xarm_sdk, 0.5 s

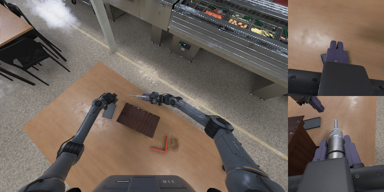R 527 0 152, 25 91 -32, 96 -26 0, 34. L 533 274 100, 37 8 -93, -57 -76 -30, 2. Base. Head 0 68. Camera 217 0 937, 37 0 -93, 0 -100 0
right.set_servo_cartesian([526.7, 0.5, 152.1, -179.2, -71.2, 74.0])
right.set_gripper_position(304)
left.set_servo_cartesian([533.4, 274.3, 99.9, -162.2, -13.6, -41.3])
left.set_gripper_position(17)
base.move(0.0, 0.0, 0.0)
head.move(0.1, 68.0)

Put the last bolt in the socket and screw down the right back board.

right.set_servo_cartesian([527.0, 0.3, 153.0, -179.2, -71.5, 74.0])
right.set_gripper_position(0)
left.set_servo_cartesian([549.2, 267.2, 108.3, -165.7, -17.1, -20.5])
left.set_gripper_position(0)
